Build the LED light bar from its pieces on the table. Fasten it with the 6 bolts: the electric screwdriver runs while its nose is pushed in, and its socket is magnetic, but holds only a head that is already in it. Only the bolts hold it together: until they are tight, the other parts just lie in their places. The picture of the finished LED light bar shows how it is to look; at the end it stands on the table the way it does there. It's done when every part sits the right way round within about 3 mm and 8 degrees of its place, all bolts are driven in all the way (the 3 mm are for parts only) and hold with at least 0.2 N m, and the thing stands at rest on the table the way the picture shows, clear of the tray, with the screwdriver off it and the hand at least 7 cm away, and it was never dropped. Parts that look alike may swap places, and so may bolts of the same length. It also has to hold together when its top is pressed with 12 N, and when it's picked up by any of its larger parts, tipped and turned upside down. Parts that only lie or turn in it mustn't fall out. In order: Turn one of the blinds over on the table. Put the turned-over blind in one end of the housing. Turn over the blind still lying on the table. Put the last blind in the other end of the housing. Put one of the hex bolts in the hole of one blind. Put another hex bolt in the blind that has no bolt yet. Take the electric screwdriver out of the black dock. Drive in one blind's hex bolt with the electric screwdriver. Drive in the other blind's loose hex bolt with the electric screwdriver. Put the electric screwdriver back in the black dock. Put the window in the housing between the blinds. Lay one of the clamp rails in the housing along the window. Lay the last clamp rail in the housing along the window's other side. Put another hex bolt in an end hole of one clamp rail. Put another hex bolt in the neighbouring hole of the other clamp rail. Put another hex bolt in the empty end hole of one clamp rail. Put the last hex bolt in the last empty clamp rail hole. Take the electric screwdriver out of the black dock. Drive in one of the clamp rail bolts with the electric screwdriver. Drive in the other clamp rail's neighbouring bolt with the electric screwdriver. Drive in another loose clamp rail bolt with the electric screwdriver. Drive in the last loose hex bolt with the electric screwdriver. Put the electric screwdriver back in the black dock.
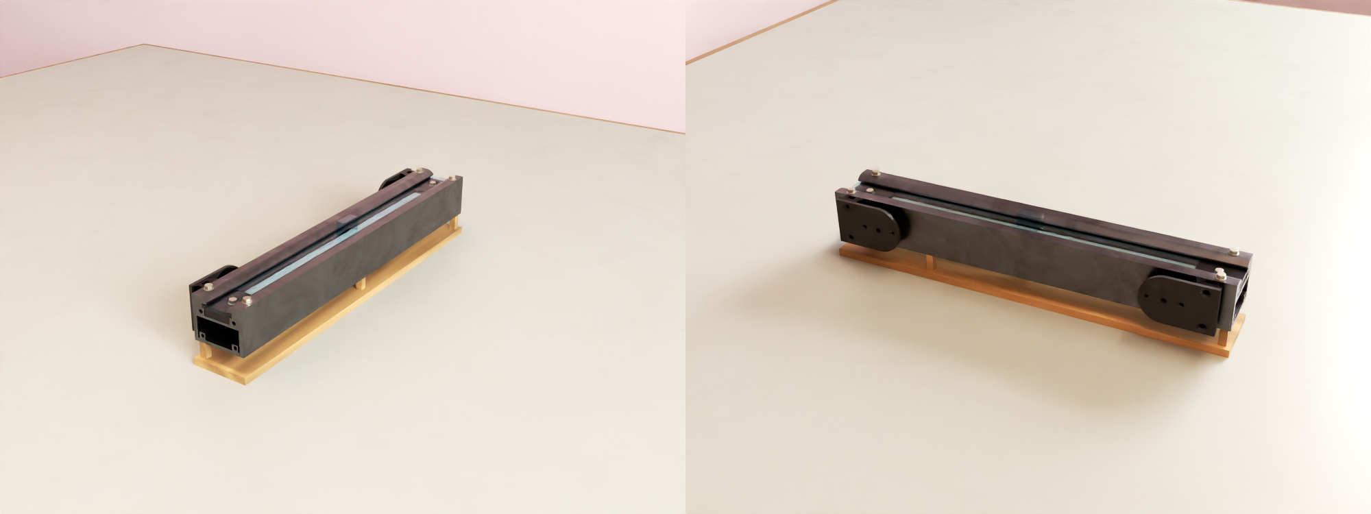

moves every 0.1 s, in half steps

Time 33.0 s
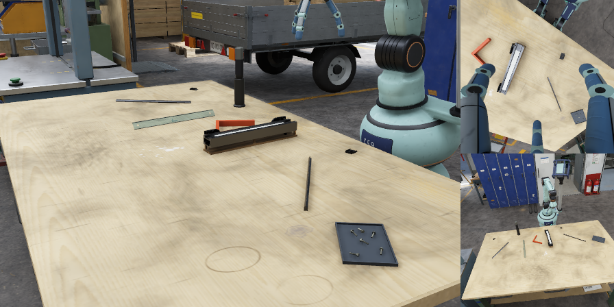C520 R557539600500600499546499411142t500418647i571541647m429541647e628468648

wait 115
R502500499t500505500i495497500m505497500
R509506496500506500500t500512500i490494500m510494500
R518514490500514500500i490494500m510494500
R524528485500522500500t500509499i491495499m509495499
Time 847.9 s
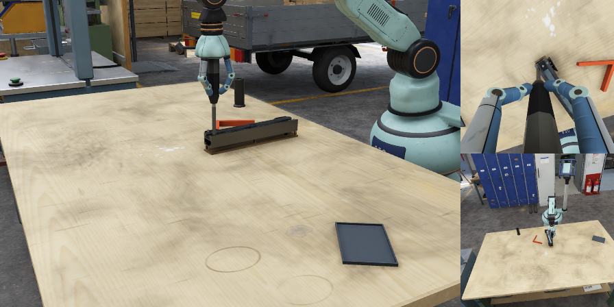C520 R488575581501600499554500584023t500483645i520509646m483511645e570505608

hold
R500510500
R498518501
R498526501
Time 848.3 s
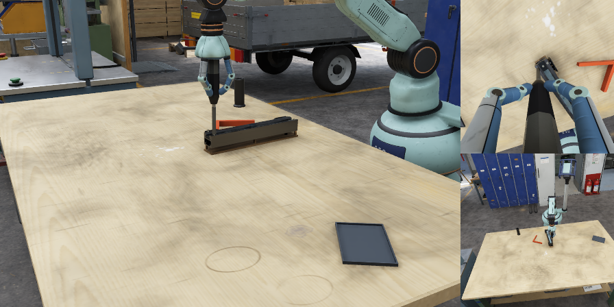C520 R488575581500600499554501584023t500483645i520509646m483511645e570505608

R498530501
R497536499i464481473m532481475
R498540501
R498542501i464481474
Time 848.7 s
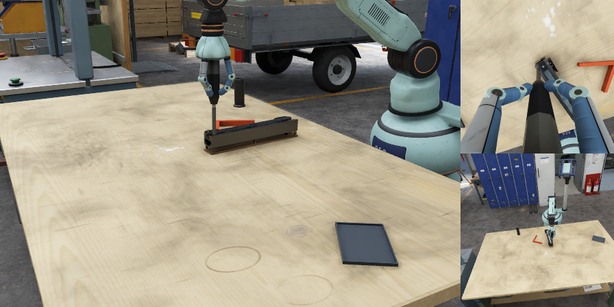C520 R488575581500600499554501584023t500483645i520510646m483511645e570505608

R498544501
R498546501
hold
Rm532481476
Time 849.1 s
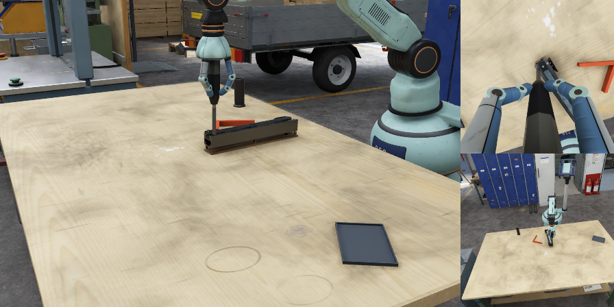C520 R488576582499600499554501584023t500483645i520509646m483510645e570505608

R496546502
hold
R498546501
hold
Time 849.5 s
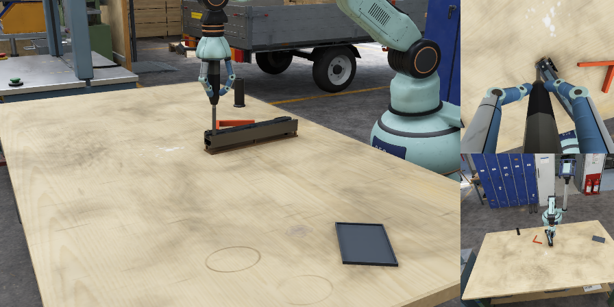C520 R488576582499600499554502584023t500483645i520509646m483510645e570504608

R498548501
hold
hold
hold
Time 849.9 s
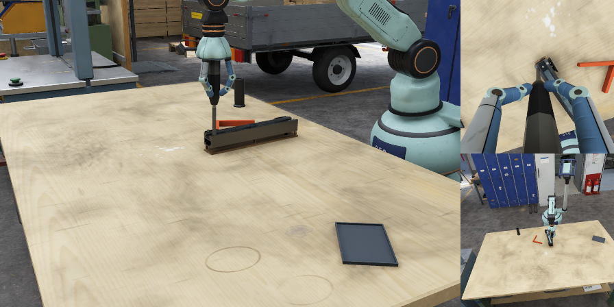C520 R489576582499600498554502584023t500483645i520509646m483510645e570504608

hold
R497546499
hold
hold
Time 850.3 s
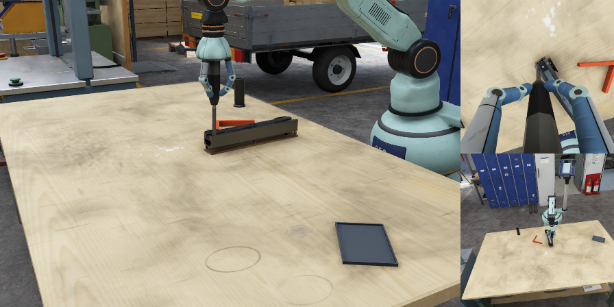C520 R488576582499600499554502584023t500483645i520509646m483510645e570504608

hold
hold
hold
hold
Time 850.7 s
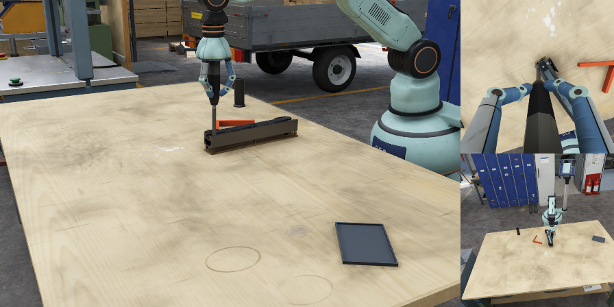C520 R489576581499600499554501584023t500483645i521508646m484511645e570504608

hold
hold
hold
R496536502
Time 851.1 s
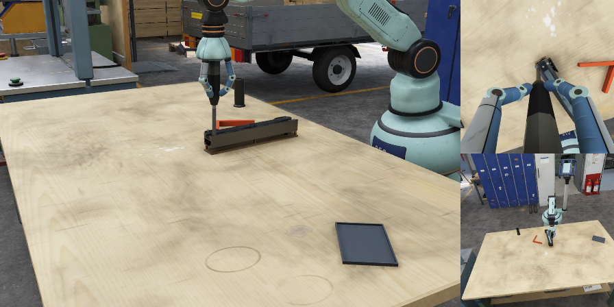C520 R489576581499600499554502584023t500483645i521509646m484510645e570504608

R496520502
R498510501
R498504501
R501498502t500527483
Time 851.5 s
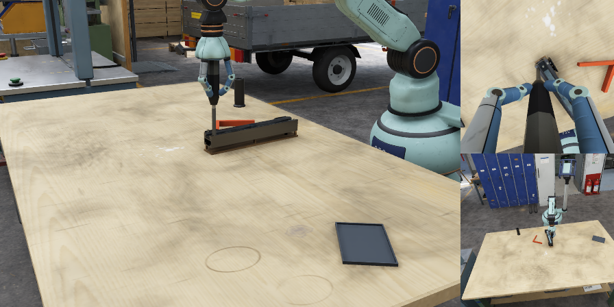C520 R488575581500600499554501584023t500483645i521509646m484510645e570505608

R501496502
R500496500
R500496500i463482473
R500496511494500501500
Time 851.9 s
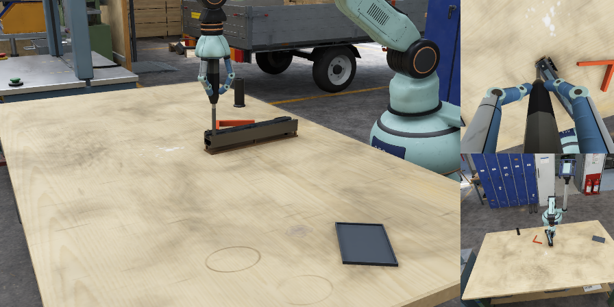C520 R488575581501600499554501584023t500483645i521509646m484510645e570504608

R503496527479500502500
R505498541469500505500m532481475
R505500548465500504500
R505504548464500502500
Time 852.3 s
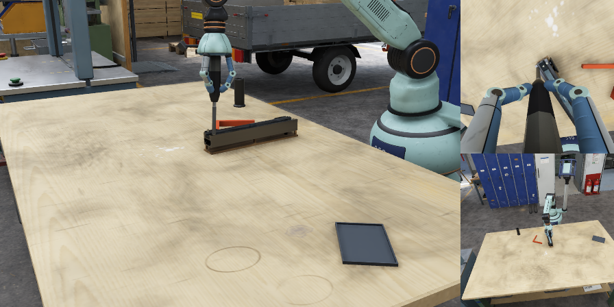C520 R489575588498598479554519582023t500483645i521509646m483510645e574498616

R505508546465500504500
R504506535471500504500
R502498519486500502500i464481473m532482475
R500490504
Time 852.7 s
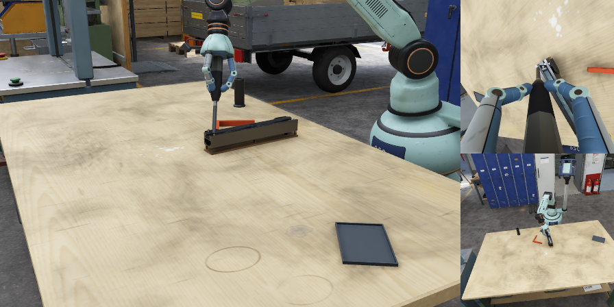C520 R489576595496592460553536577023t500483645i520510646m483510645e575495623

R499482494504500500500
R501482493506500499500
hold
hold
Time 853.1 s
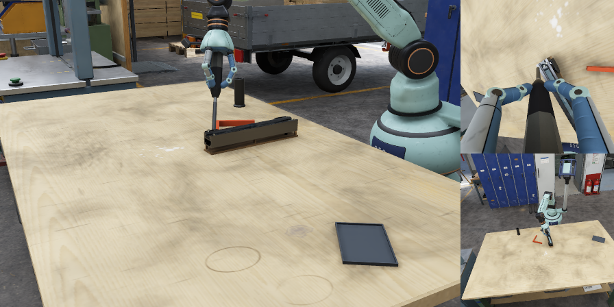C520 R489573594496593463553534578023t500483645i520510646m483510645e576494622

hold
R500498500
hold
Ri464480473m533483475
hold
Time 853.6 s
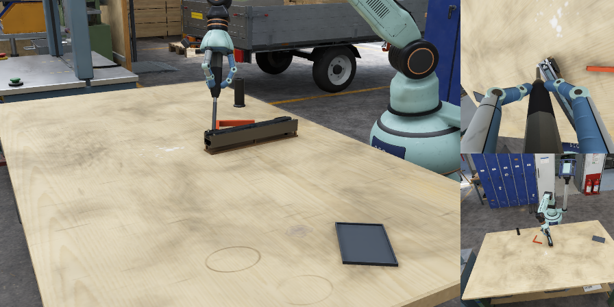C520 R489573594496593463553534578023t500483645i521509646m484510645e576494622

hold
R500498500
hold
hold
hold
Rt500526484
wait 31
Ri464480472
R500498500501498502500
